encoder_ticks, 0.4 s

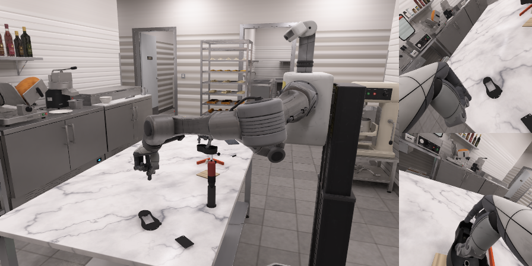R joints 8 16 -22 124 -20 -90 57, 566 -264 959, 28 2 -96, 81 -53 23, 34, tips 13 16 134, 16 86 135, 7 47 80, -11 43 71. L joints 26 89 -36 119 82 -42 4, 563 421 1029, 0 0 -100, -82 57 0, 0, tips 22 -47 87, 19 -51 134, 7 -47 80, -11 -43 71. Torso joints 809. Base. Camera 117 1246 1424, 29 -93 -24, -95 -30 0
2139,2227,1800,3462,1819,1022,2700,34,13,16,134,16,86,135,7,47,80,-11,43,71,2339,3056,1636,3400,2981,1567,2091,0,22,-47,87,19,-51,134,7,-47,80,-11,-43,71,809,0,0,2048

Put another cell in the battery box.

2135,2225,1798,3457,1815,1030,2704,28,13,22,133,17,80,135,7,47,79,-11,43,70,2339,3056,1636,3400,2981,1567,2091,0,23,-48,87,18,-52,135,7,-47,80,-11,-43,71,809,0,0,2048
